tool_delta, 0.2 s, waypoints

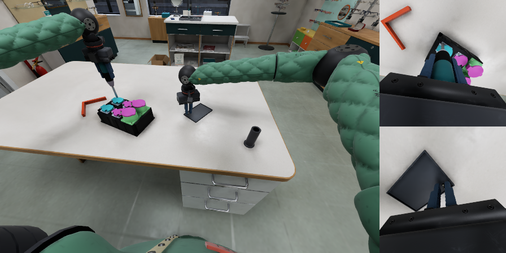R -6 501 605, 0 100 0, -95 0 -32, 11. L -399 315 652, -1 100 0, 99 1 -12, 36. Base. Camera 526, 0 72 70, 100 0 0

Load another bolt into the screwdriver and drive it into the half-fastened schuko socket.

R500500500 L500500506500500500494 B500500500
